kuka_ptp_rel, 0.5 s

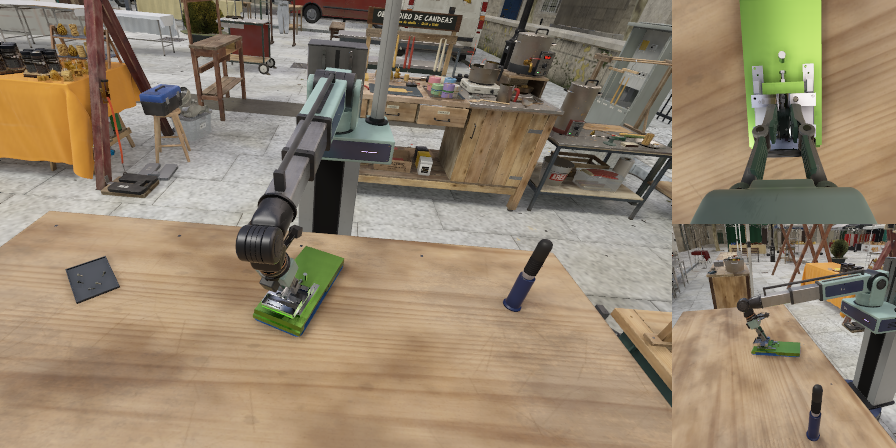R joints 9 81 143 143 6 -108 -167, 679 -78 84, -43 18 -89, 37 93 1, 16. Torso joints 670. Base. Camera 1270 -2 686, -82 3 -57, -1 100 8

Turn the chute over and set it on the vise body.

PTP_REL {A1 -0.34, A2 0.03, A3 1.5, A4 1.5, A5 0.15, A6 -0.02, A7 0.36}
GRIP(0.4)
